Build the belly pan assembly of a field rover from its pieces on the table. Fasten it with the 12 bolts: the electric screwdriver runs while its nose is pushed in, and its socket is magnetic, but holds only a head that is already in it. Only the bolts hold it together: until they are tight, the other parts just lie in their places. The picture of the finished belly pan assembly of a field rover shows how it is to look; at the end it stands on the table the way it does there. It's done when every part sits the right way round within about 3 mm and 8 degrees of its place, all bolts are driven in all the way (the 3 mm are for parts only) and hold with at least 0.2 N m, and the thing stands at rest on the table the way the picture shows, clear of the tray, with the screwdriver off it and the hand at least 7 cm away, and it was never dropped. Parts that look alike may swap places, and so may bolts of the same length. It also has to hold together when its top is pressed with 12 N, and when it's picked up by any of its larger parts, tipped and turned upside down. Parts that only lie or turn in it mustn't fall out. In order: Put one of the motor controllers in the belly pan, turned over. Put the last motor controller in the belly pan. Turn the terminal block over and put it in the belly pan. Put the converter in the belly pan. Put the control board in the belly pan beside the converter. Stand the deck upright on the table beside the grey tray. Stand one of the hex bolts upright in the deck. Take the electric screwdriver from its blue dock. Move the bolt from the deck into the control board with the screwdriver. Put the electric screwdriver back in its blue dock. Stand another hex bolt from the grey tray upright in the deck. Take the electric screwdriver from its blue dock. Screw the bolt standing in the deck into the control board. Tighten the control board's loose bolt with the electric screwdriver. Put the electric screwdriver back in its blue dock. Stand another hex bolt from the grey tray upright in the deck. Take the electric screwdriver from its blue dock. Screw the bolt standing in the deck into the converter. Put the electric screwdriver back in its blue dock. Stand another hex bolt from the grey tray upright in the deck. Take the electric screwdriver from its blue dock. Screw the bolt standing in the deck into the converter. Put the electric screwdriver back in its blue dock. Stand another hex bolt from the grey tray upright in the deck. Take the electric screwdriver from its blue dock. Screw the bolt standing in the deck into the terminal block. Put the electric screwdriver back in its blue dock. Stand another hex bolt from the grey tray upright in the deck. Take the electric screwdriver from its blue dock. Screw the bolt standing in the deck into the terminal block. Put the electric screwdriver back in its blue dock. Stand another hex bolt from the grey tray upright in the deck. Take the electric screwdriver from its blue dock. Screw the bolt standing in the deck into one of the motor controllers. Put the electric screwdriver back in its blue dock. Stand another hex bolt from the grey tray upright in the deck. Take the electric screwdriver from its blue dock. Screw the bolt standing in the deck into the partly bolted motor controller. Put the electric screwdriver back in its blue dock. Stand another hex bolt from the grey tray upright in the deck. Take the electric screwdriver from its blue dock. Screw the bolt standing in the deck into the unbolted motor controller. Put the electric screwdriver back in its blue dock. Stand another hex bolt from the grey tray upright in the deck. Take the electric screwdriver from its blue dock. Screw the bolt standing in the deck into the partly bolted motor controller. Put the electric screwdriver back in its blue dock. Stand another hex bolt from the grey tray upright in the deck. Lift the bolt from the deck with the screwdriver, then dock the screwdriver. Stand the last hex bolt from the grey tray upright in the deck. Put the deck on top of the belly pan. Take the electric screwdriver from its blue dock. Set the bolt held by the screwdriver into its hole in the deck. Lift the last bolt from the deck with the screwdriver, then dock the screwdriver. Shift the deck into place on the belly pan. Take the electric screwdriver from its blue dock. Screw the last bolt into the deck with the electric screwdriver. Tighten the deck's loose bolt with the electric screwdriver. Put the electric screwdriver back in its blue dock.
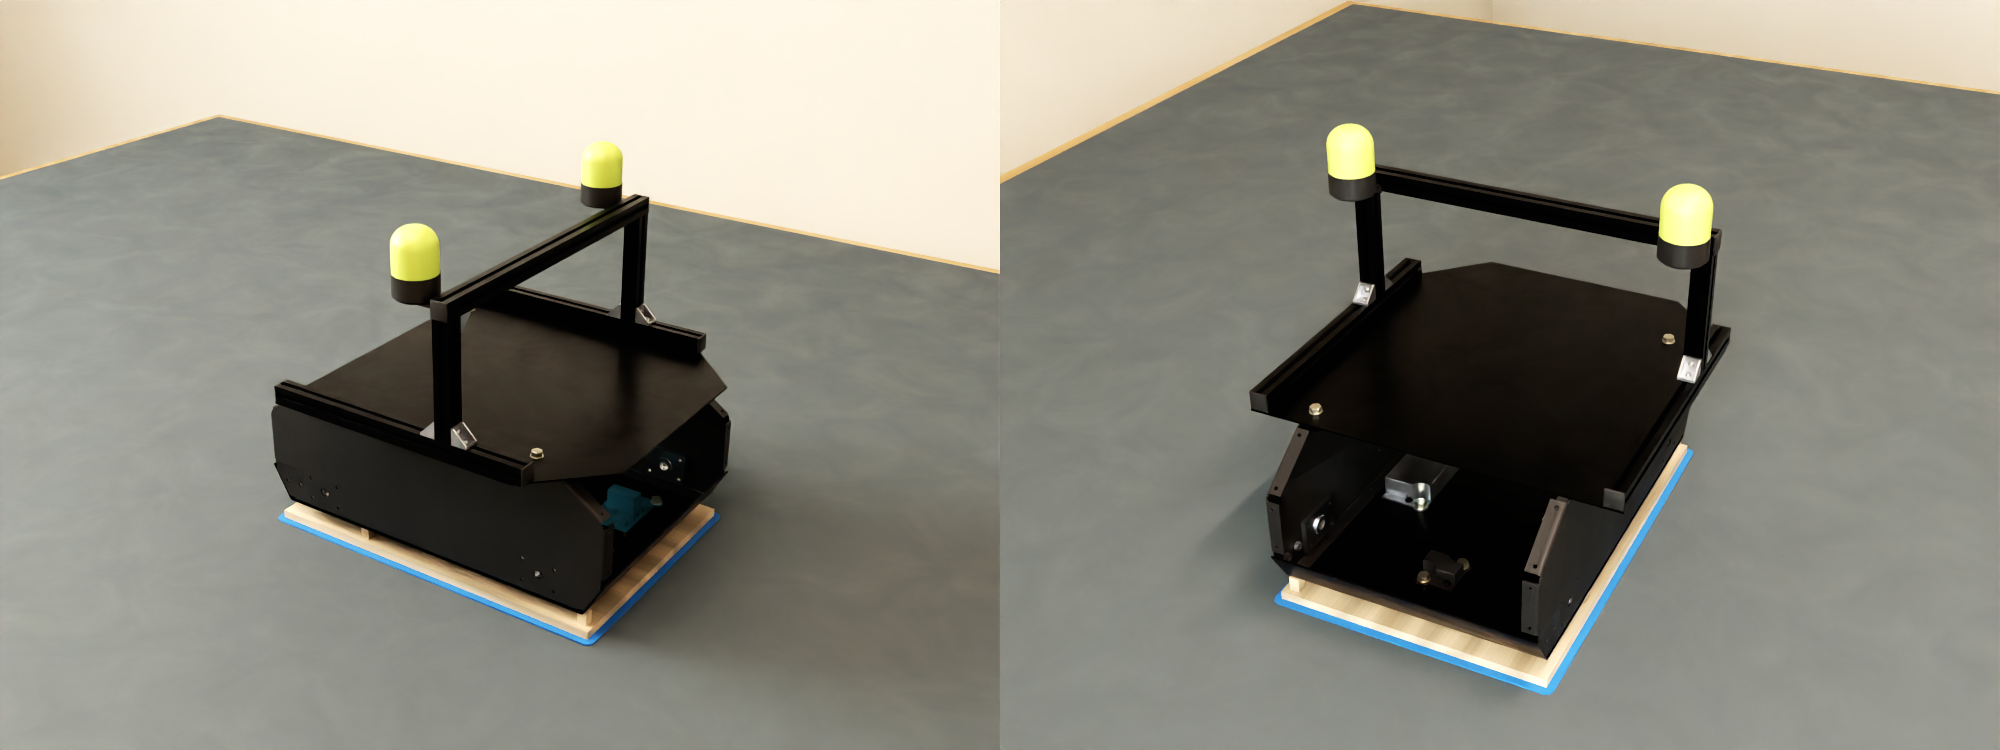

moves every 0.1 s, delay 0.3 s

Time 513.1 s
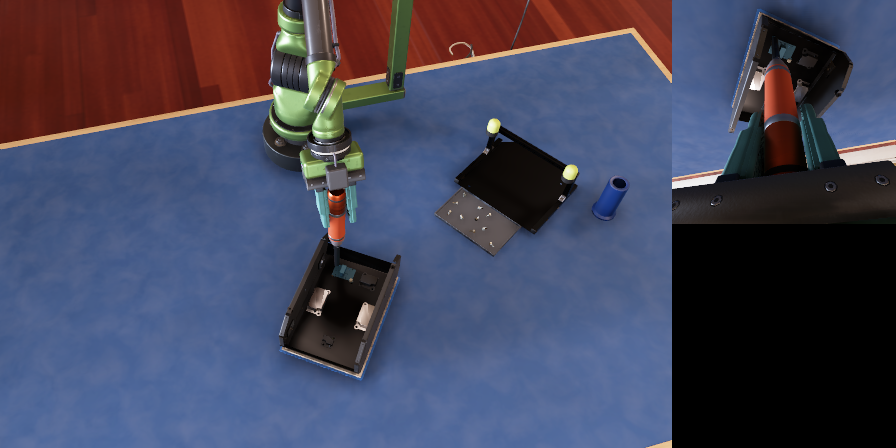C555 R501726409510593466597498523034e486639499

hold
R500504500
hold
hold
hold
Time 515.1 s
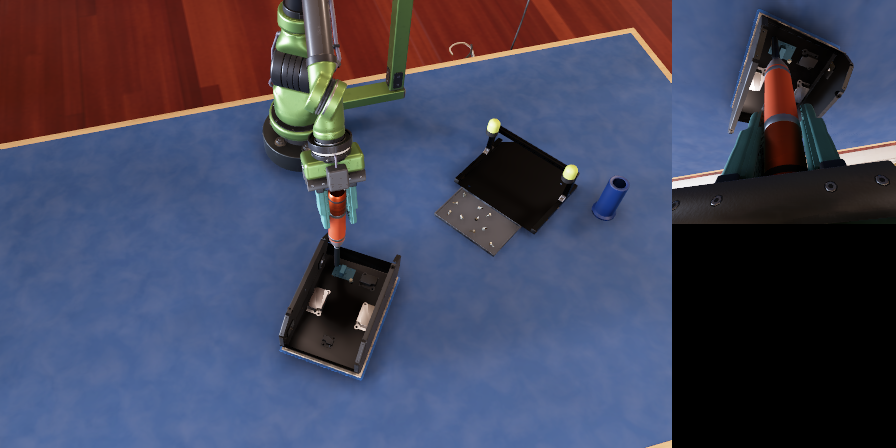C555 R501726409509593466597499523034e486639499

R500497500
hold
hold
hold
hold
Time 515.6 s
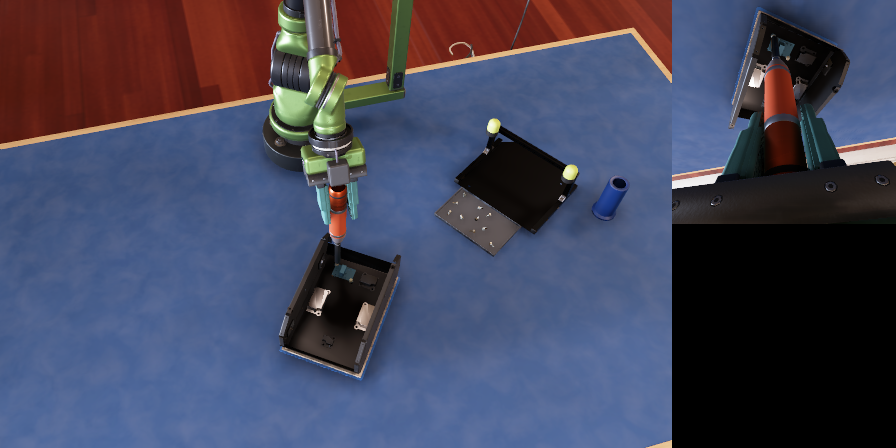C555 R501724409509593466597499523034e487639500

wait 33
R501498499
R505492494500499500500
R511485487500498500500
R515488481500497500500
R516496479500497500500
R511500486500498500500
hold
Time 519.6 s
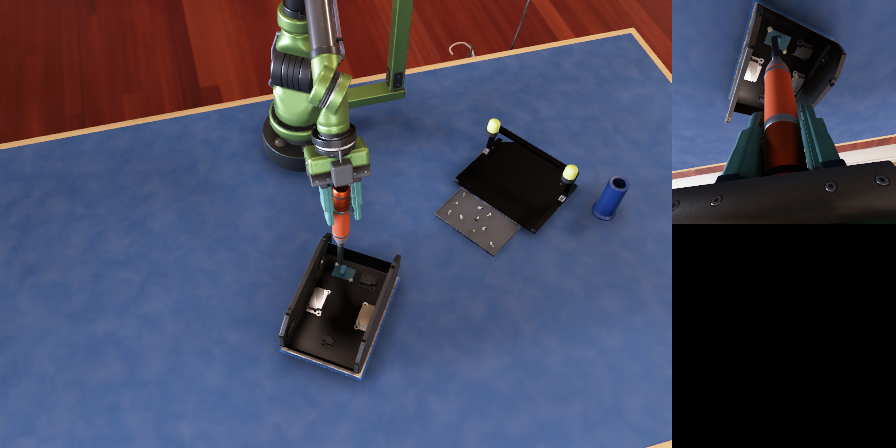C555 R503721406510593466597499524034e486639498

hold
hold
hold
hold
hold
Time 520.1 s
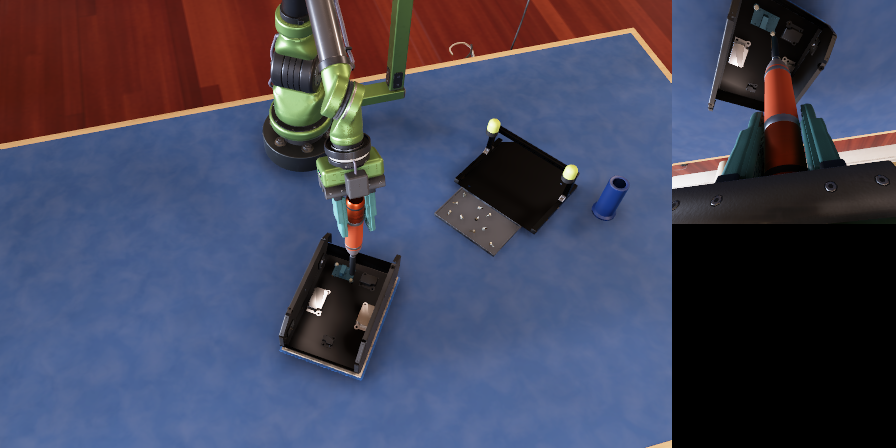C555 R508720401511594466596499527034e484639491

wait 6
R500503499
R500506499
R500507500
R500507500
R500506500
R500505501
R500504501
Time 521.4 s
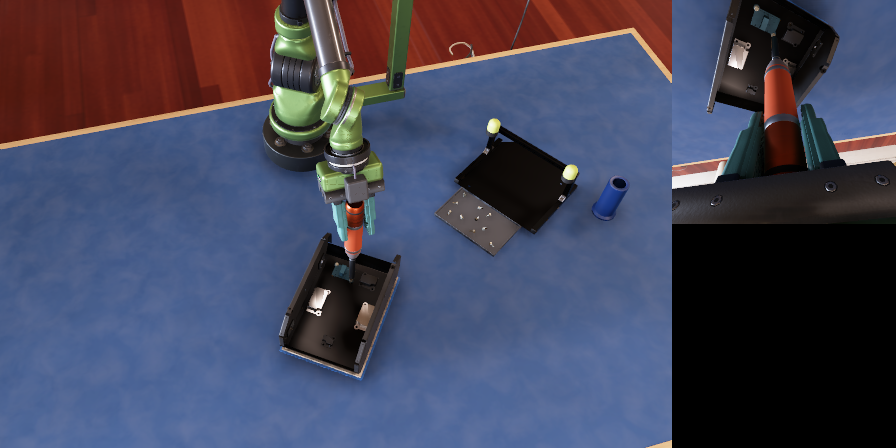C555 R508722400511593466596499527034e483639490

R500503500
R500503500
R499504500
R499505501
R499505501
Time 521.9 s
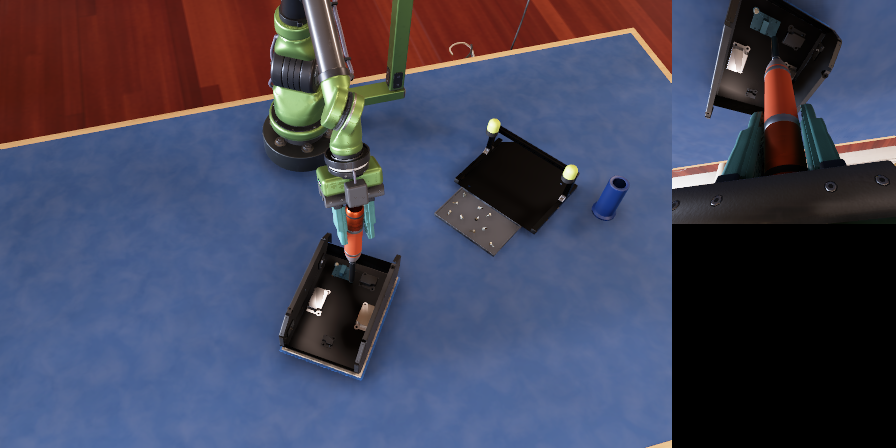C555 R508725400511594466596499527034e483639488

R499505500
hold
hold
R500503500
hold
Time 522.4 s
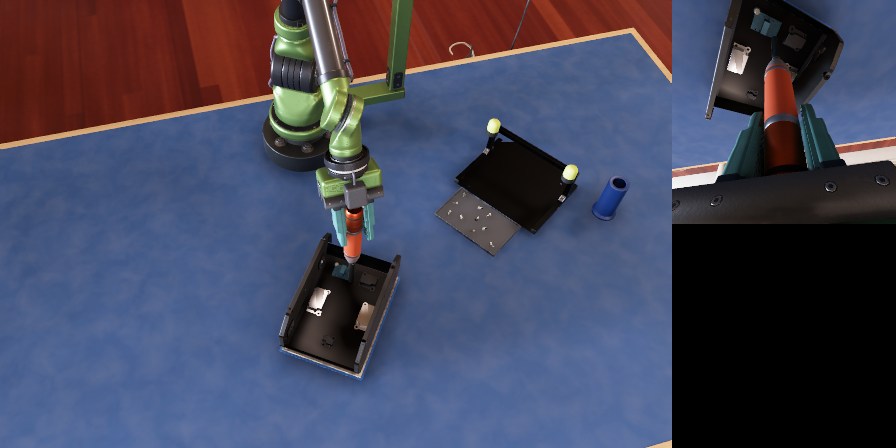C555 R508726400511594466596499527034e483639488

R501503500
hold
R501503501
hold
R500503501
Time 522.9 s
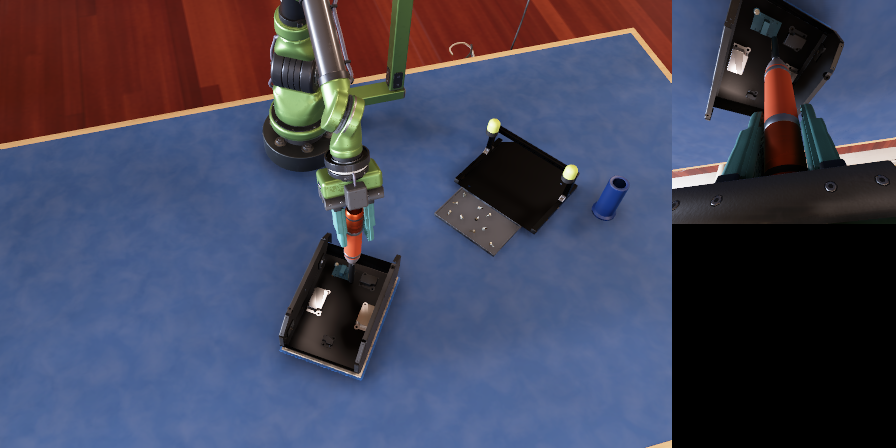C555 R508726400510594466596499527034e483639487

R500504500
hold
hold
hold
hold
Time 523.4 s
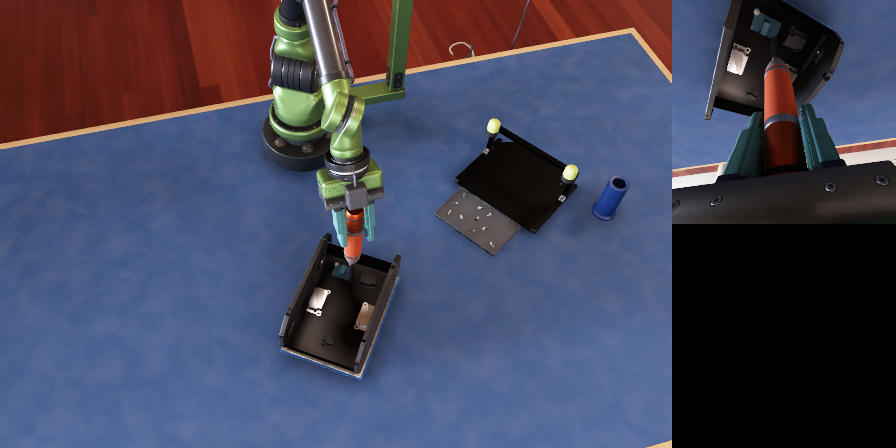C555 R508727400510594466596499527034e483639487

hold
hold
hold
hold
hold
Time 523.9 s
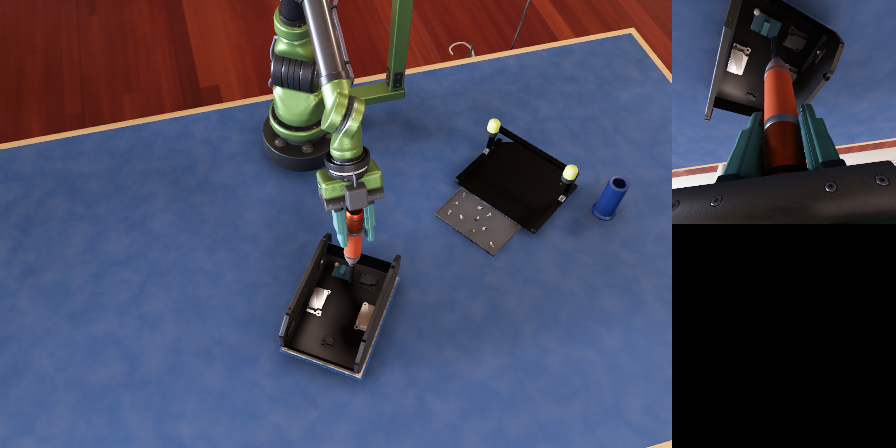C555 R508727400510594466596499527034e483639487

hold
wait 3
R500501500
R500496500
R500493500
R500492500
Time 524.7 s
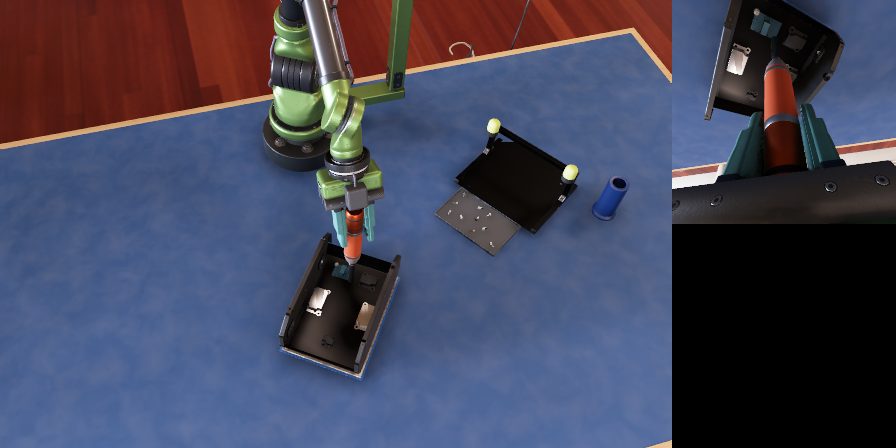C555 R508727400510594466596499527034e483639487

R500493500
hold
hold
hold
hold
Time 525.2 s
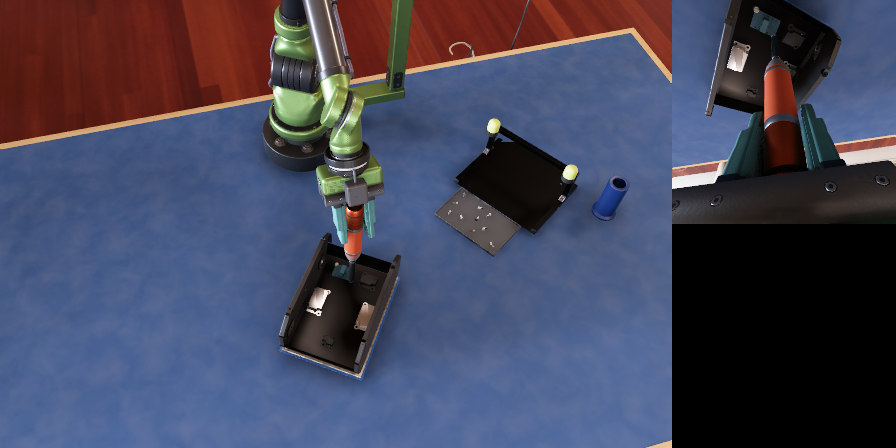C555 R508724400511594466596499527034e483639489

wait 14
R500498500
R500493500
R499487499
R499478499
R500469499
R502465500500499500500
R505464500
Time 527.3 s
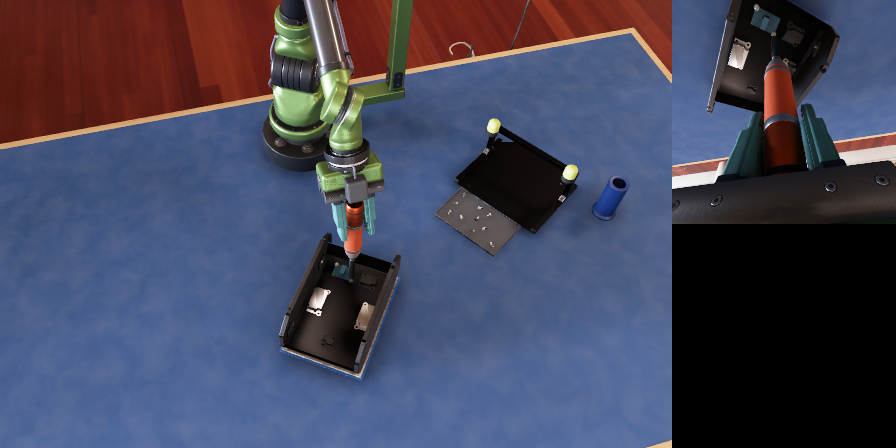C555 R508721400511594466596499527034e483639490

R515471500499497500500
R526481500499494500500
R539490500499491500500
R547496501499489499500
R550499504499488499500
